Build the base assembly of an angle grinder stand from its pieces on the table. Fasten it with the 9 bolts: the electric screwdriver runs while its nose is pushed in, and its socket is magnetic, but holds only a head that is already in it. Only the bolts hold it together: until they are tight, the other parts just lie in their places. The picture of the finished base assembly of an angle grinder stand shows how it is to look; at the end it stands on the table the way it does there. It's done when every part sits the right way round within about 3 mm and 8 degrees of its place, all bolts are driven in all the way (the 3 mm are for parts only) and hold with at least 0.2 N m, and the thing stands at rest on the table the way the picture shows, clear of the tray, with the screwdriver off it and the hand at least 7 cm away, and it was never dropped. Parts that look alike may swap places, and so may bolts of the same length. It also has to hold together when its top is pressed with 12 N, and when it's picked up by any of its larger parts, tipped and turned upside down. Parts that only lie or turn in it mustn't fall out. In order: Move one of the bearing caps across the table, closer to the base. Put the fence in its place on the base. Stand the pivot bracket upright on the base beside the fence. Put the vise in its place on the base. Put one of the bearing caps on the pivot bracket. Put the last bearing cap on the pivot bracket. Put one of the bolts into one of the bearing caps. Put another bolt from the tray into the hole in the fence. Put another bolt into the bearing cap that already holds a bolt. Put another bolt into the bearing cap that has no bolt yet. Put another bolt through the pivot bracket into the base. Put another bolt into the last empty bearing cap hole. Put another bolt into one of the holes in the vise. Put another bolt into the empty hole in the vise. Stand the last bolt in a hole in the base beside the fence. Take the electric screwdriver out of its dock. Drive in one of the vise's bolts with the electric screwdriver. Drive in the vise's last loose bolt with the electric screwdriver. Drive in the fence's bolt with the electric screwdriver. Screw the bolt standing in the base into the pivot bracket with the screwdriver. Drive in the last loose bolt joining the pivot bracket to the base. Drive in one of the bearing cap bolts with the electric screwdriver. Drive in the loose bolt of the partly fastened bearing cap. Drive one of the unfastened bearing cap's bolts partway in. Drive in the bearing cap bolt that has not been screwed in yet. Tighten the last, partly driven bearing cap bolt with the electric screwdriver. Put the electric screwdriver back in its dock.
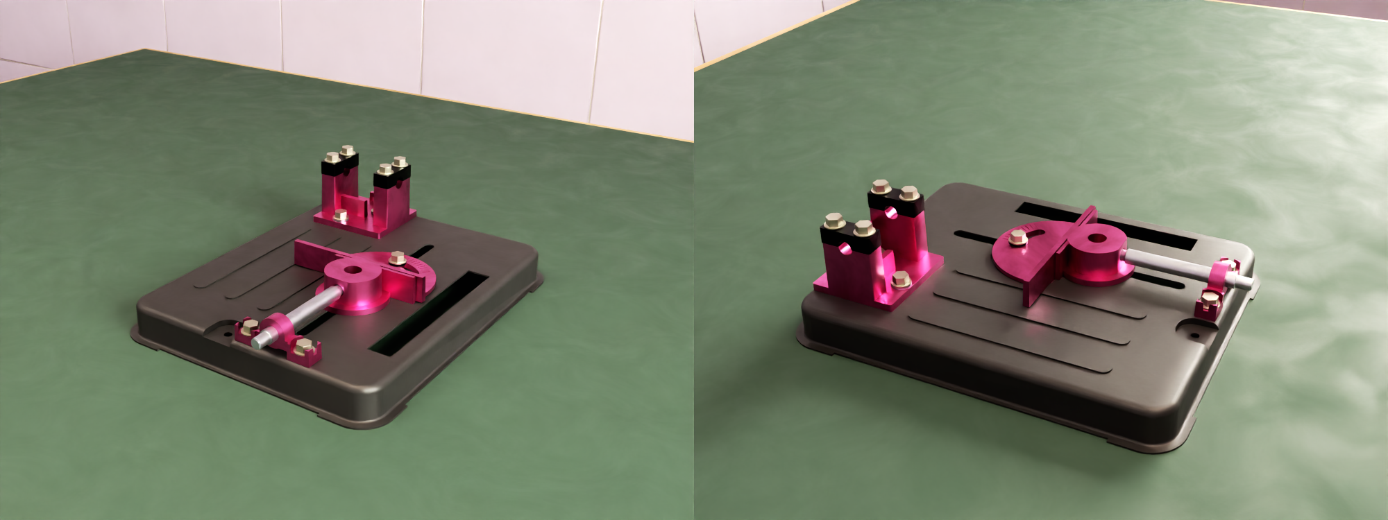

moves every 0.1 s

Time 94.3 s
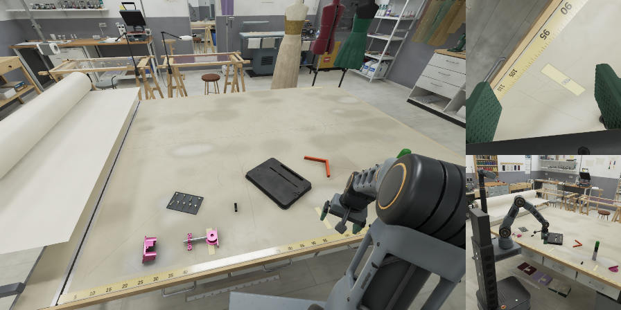C539 R595654340500600500413500550094e563546285

R500512510
hold
R500500500
R500500500
hold
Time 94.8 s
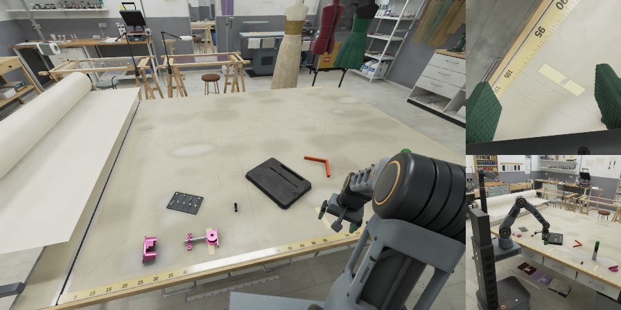C539 R595656341500600500414500551094e564548288

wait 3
B500500498
R502500499500501500500 B498500493
R506500497500502500500 B496500484
R510500494500503500500 B494500475
